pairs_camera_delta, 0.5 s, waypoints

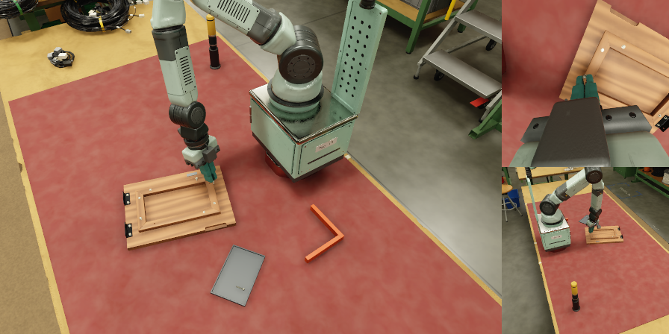R -122 28 1110, 20 76 62, -64 58 -50, 6. Camera 1690, -1 -65 -76

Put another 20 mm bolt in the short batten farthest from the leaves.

position x=-6 y=-3 z=+15 rotation rx=-2.0 ry=+2.2 rz=-1.2 grip=-6
